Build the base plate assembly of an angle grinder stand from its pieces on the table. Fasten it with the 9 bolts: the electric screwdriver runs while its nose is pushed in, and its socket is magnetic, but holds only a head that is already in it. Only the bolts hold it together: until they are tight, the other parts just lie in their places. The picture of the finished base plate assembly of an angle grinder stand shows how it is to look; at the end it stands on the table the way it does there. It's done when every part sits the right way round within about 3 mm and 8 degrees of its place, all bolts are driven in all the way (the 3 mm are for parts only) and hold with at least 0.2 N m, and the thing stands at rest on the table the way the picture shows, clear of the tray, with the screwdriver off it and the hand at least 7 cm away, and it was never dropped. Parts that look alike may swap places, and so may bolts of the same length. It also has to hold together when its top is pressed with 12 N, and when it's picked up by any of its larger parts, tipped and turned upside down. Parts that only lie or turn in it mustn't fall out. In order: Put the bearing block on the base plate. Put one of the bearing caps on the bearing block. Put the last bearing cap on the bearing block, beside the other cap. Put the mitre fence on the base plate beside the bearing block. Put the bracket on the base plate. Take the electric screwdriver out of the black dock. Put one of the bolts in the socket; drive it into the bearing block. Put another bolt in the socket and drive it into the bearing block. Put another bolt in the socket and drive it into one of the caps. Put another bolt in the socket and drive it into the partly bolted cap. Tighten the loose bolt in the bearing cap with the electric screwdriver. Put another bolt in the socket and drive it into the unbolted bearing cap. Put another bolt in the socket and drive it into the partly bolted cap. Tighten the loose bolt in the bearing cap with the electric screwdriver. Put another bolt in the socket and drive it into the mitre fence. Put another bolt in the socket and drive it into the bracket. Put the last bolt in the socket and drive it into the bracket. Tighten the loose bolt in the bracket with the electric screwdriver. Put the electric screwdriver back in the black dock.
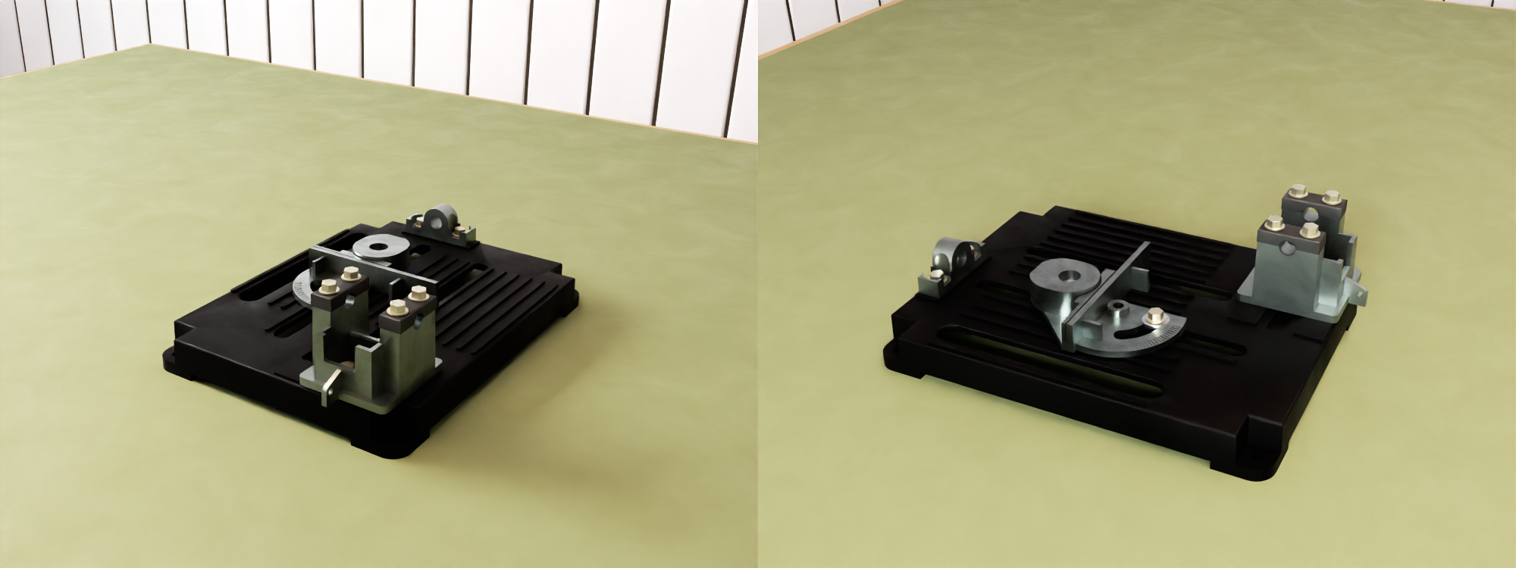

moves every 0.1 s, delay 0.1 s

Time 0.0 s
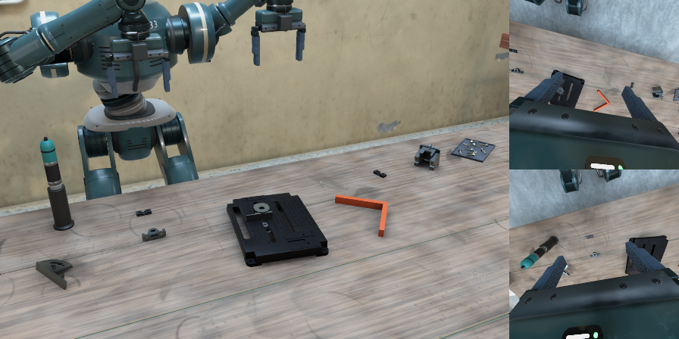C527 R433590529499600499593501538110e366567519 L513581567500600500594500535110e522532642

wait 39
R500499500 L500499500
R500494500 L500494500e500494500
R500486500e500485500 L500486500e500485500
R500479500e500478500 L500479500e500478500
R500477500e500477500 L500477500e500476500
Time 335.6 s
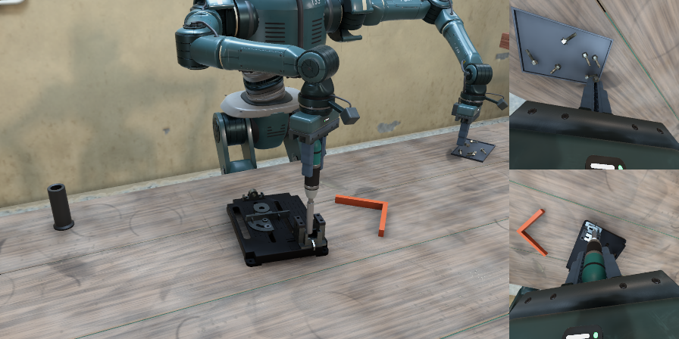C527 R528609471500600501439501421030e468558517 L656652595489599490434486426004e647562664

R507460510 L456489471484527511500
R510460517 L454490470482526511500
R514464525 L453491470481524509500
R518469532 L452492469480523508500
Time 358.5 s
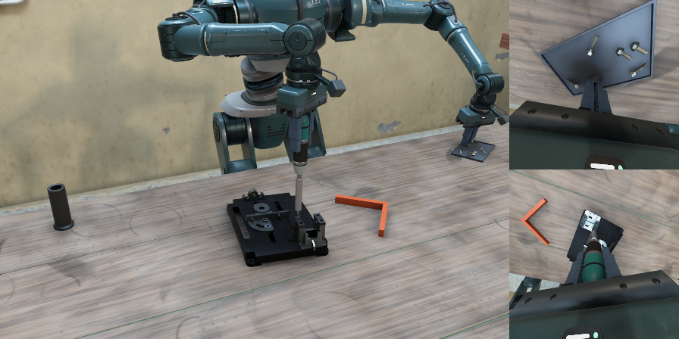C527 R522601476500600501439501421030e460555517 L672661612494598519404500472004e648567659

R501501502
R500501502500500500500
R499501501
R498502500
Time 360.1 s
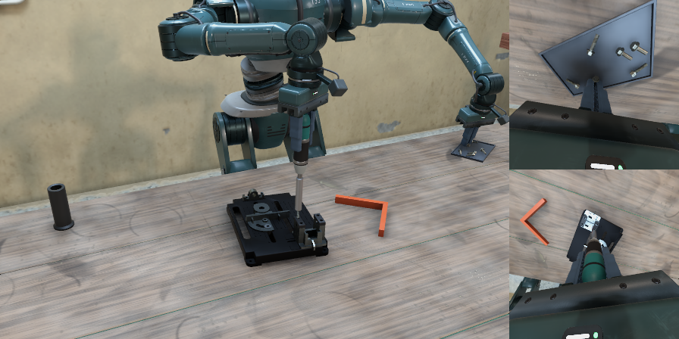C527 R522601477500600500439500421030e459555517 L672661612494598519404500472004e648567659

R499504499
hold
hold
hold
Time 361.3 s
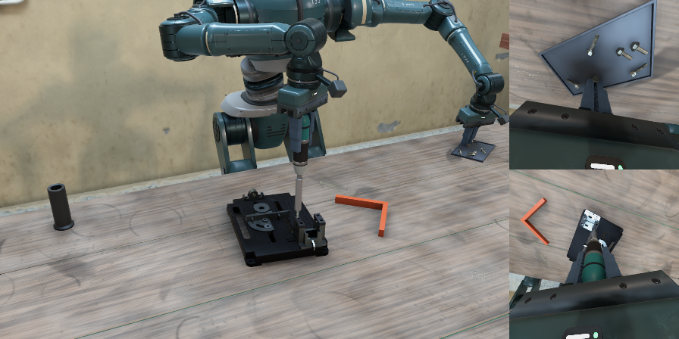C527 R522601476500600502439501421030e460555517 L672661612494598519404500472004e648567659

R501499503
R499498504
R498499502
R497499500
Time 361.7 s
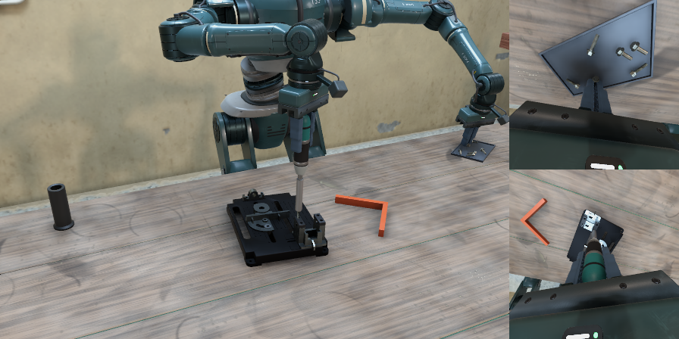C527 R523602477500600501439501421030e459556517 L672661612494598519404500472004e648567659

R497499498
R498499497
R500499497
R502499497
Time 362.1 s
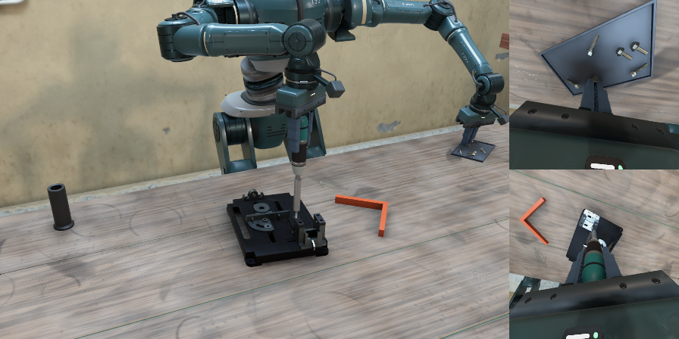C527 R521602476500600501438501421030e459556517 L672661612494598519404500472004e648567659

R504499499
R504499501
R503500503
R501500504
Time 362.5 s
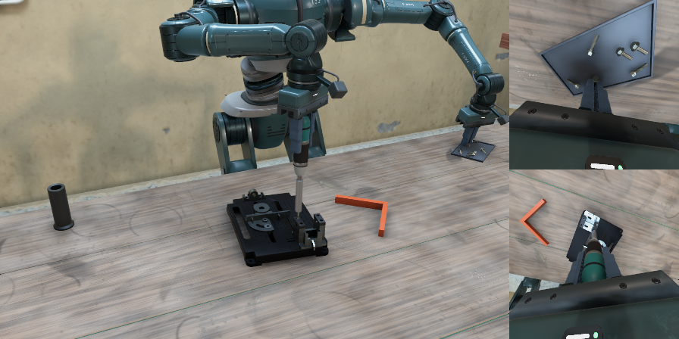C527 R523602476500600501439501421030e460556517 L672661612494598519404500472004e648567659

R499500504
R497499503
R497498501
R497498498
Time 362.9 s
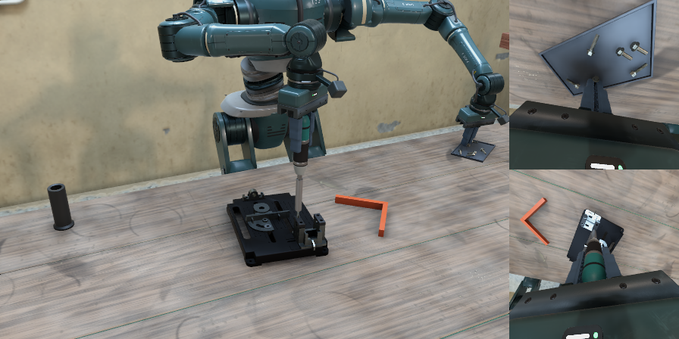C527 R522602477500600501439501421030e459556517 L672661612494598519404500472004e648567659

R499499497
R501500498
R503500500
R503501501
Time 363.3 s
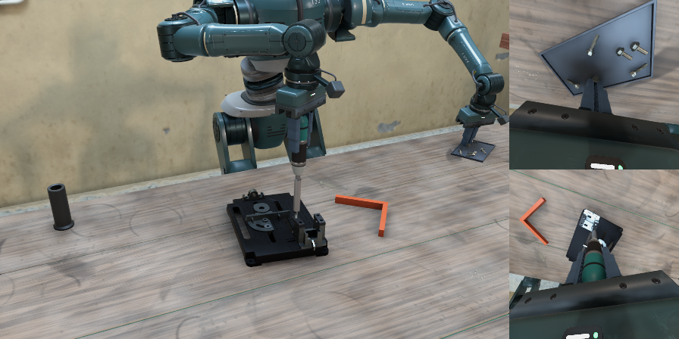C527 R522602476500600501439501421030e459556517 L672661612494598519404500472004e648567659

hold
R501500500
hold
hold
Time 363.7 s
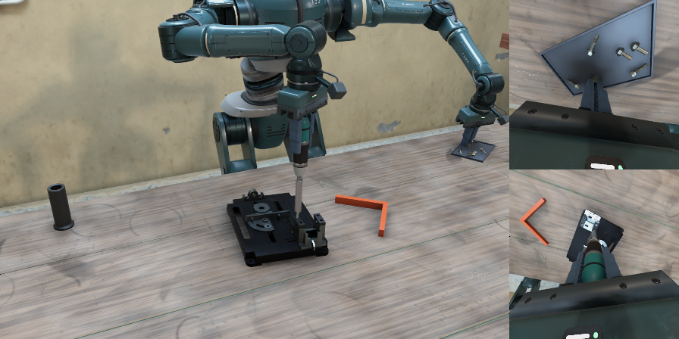C527 R522602476500600501439501421030e460556517 L672661612494598519404500472004e648567659

hold
hold
R500501500
R500503500
R500504500
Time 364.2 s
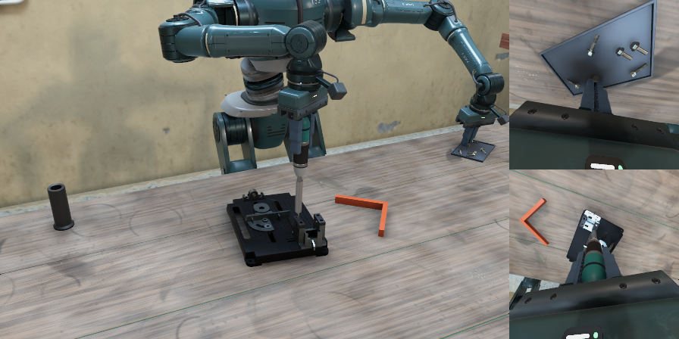C527 R522603476500600501439501421030e459556517 L672661612494598519404500472004e648567659

R500503500
R500502500
R501501500
R501501500
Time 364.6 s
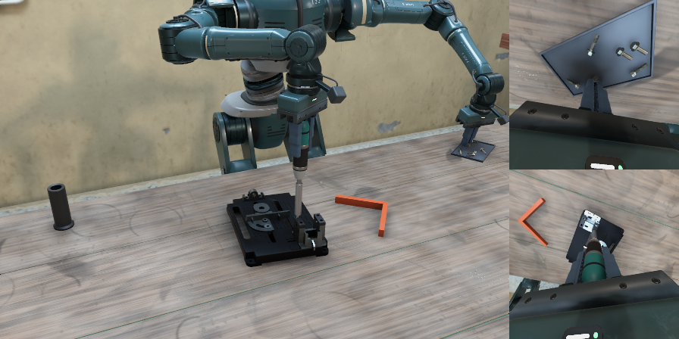C527 R522604476500600501439501421030e459557517 L672661612494598519404500472004e648567659

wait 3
R500500501
R499500501
hold
R499500499
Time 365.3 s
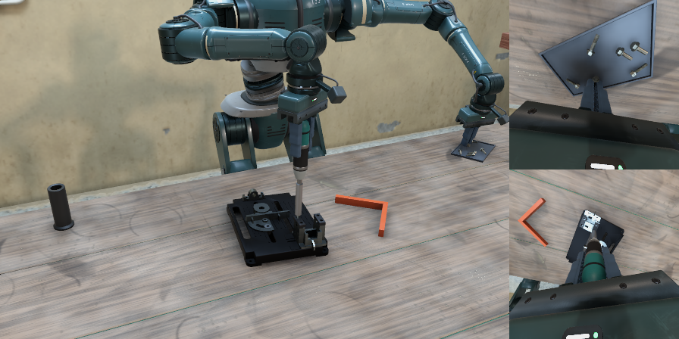C527 R522604477500600501439501421030e459557517 L672661612494598519404500472004e648567659

hold
R500500498
R502500499
R503500499
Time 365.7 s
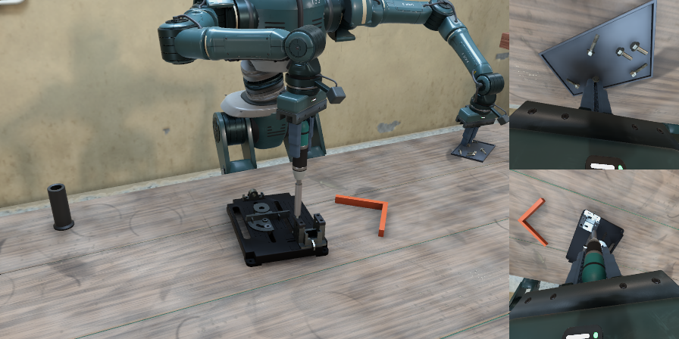C527 R522604476500600501439501421030e460557517 L672661612494598519404500472004e648567659

R503501500
R501501501
R500500502
R500500502
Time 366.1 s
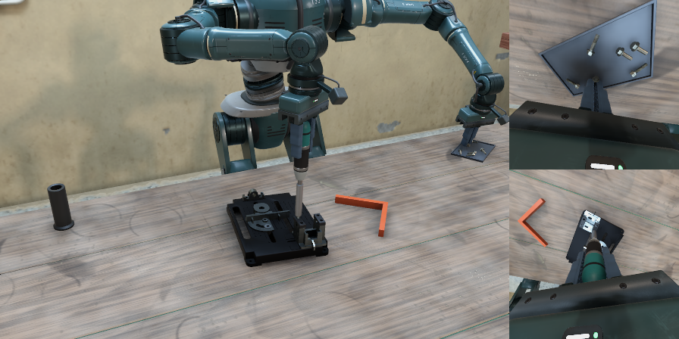C527 R523605476499600501439500421030e460557517 L672661612494598519404500472004e648567659

R499500501
R499500500
R499501499
R500503499
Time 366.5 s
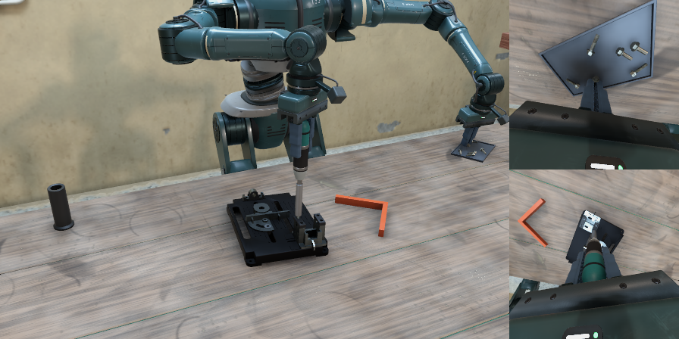C527 R522605476500600500439500421030e459557517 L672661612494598519404500472004e648567659

R500504500
R500505500
hold
R499504500
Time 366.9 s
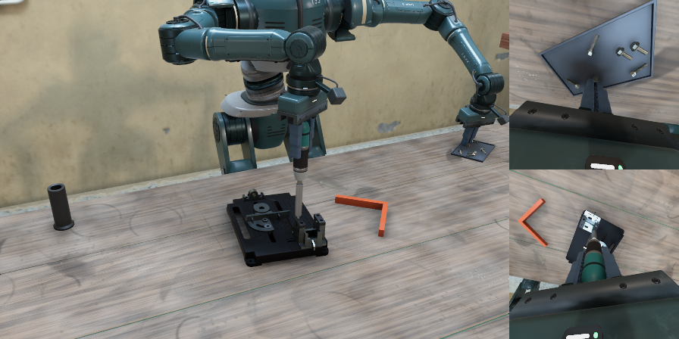C527 R522605476500600501439501421030e459557517 L672661612494598519404500472004e648567659

R499504501
R499505501
hold
R500505500
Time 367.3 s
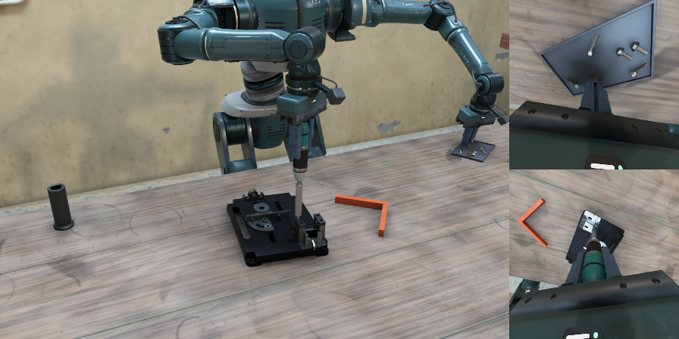C527 R522605476501600500439501421030e459557517 L672661612494598519404500472004e648567659

hold
hold
hold
R499505500
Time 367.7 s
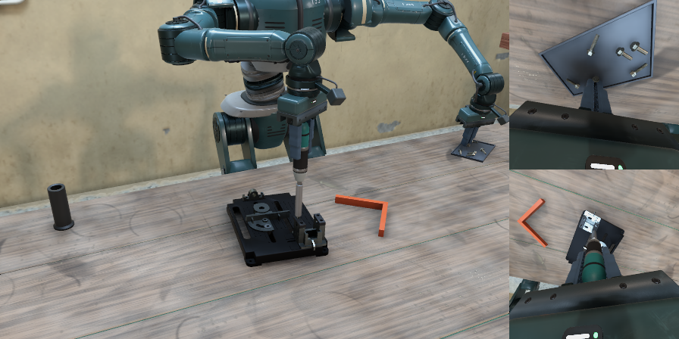C527 R522605476500600500439501421030e459557517 L672661612494598519404500472004e648567659

hold
R500505500
hold
hold
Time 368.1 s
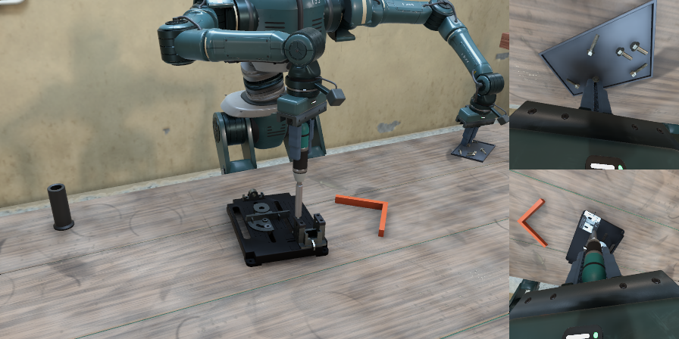C527 R522606476501600500439501421030e459558517 L672661612494598519404500472004e648567659

hold
hold
hold
hold
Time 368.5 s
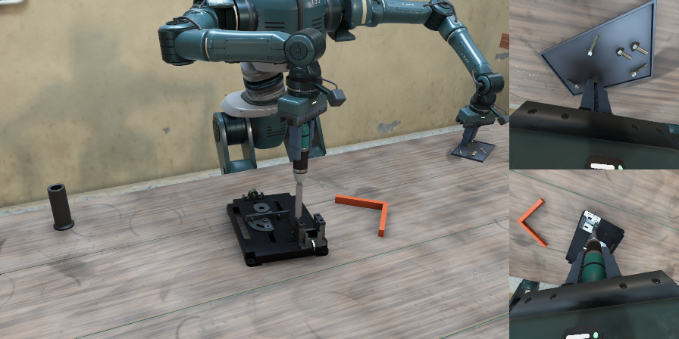C527 R522606476500600500439501421030e459558517 L672661612494598519404500472004e648567659

hold
hold
hold
hold
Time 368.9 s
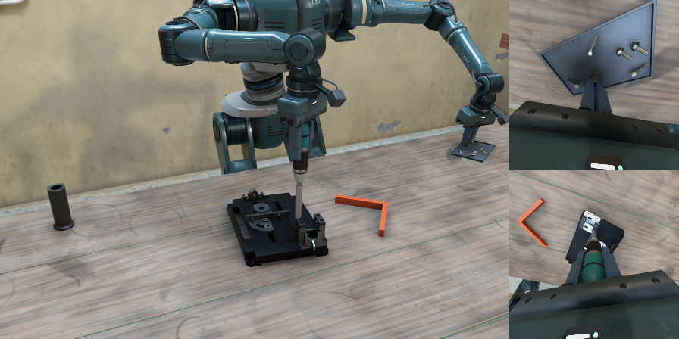C527 R522606476500600500439501421030e459558517 L672661612494598519404500472004e648567659

hold
hold
hold
hold
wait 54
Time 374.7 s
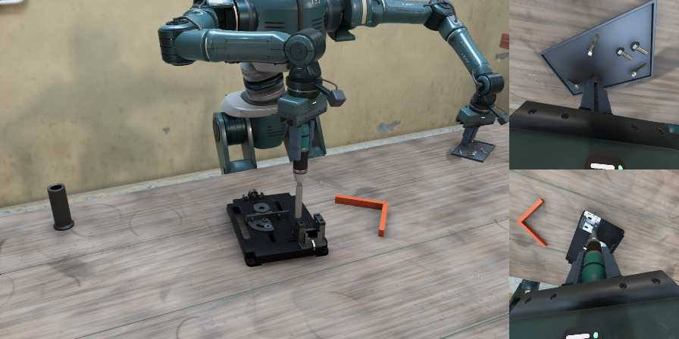C527 R522606476500600500439501421030e459558517 L672661612494598519404500472004e648567659

hold
hold
hold
hold
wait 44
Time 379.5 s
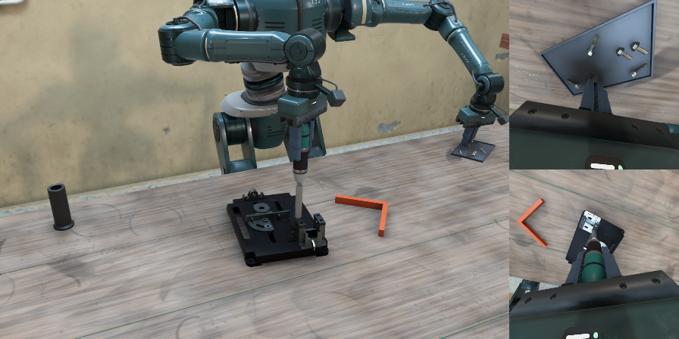C527 R522606476500600500439501421030e459558517 L672661612494598519404500472004e648567659

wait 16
R499503500 L500499500
R499502500 L500497500
R499499500 L497492497
R499494500 L491486493499501501500
R502489503 L482483487497503503500
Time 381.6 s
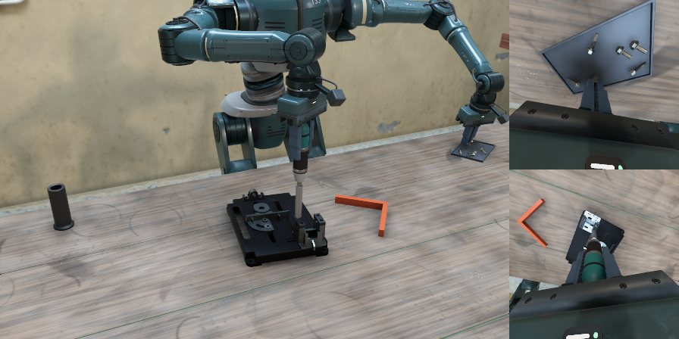C527 R522606476500600501439501421030e459557517 L671659612494598519404500472004e648565660

R505482508 L472481481494507507500
R512481517 L465483475491510510500
R518484524 L460485471488513513500
R523488532 L457487469486514514500
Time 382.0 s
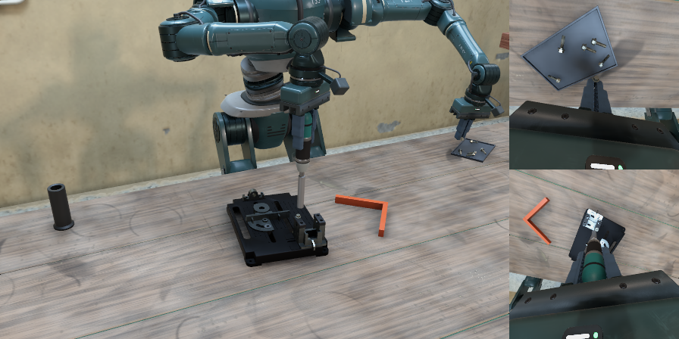C527 R526599481500600501439501421030e461554517 L659651603485598511402487484004e648563661

R525489537 L457488468485514513500
R527490540 L457490468484513512500
R527491539 L458491468484513511500
R528492540 L458492468485512510500
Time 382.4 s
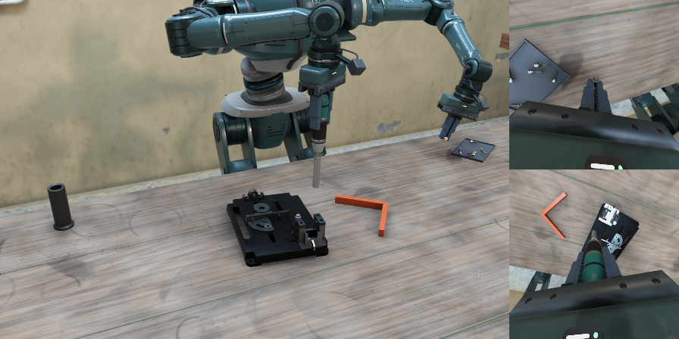C527 R537595496500600501439500421030e466553517 L640647589468595494405469509004e648564660

R528492540 L458493469485511509500
R527493541 L457494469484511509500
R526494541 L456493469484510508500
R527495540 L457493469484510507500
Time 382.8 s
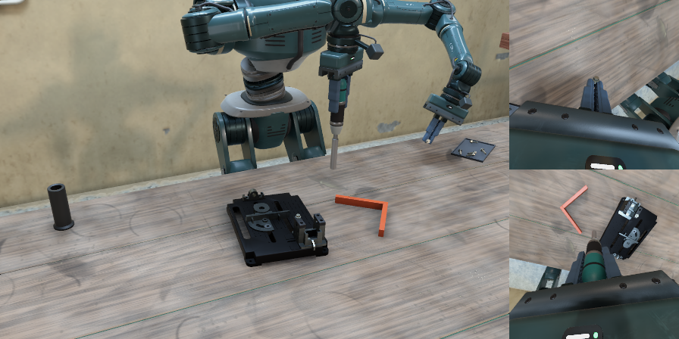C527 R547593511500600501439500421030e473551517 L624644578455588482412462530004e649568657

R527496539 L458493469483509506500
R525498536 L459494469483509506500
R522500532 L459494468482508506500e500517482
R517501524 L458494468481508506500
